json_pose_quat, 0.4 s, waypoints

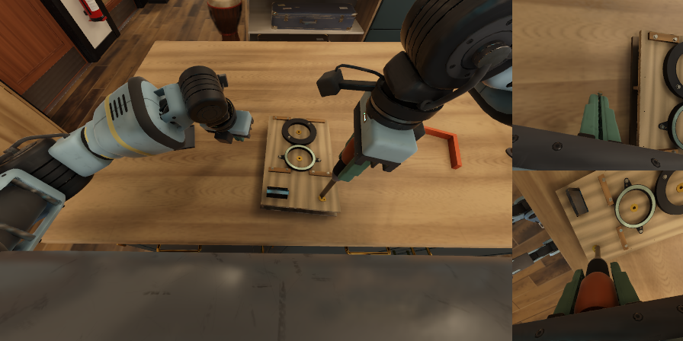R 386 -162 176, 0 3 -100, 97 -25 -1, 37. L 552 52 62, 37 -21 -91, -27 -96 11, 2. Base. Camera 207 1 452, 51 1 -86, 1 -100 0
{"right": {"position": [0.386, -0.162, 0.176], "rotation": [0.013, -0.791, -0.611, -0.009], "gripper": 0.037}, "left": {"position": [0.552, 0.052, 0.062], "rotation": [0.081, 0.969, -0.120, 0.200], "gripper": 0.002}, "base": [0.000, 0.000, 0.000]}

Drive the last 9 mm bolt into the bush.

{"right": {"position": [0.386, -0.162, 0.174], "rotation": [0.006, -0.793, -0.609, -0.011], "gripper": 0.000}, "left": {"position": [0.553, -0.038, 0.072], "rotation": [0.089, 0.929, -0.207, 0.295], "gripper": 0.000}}
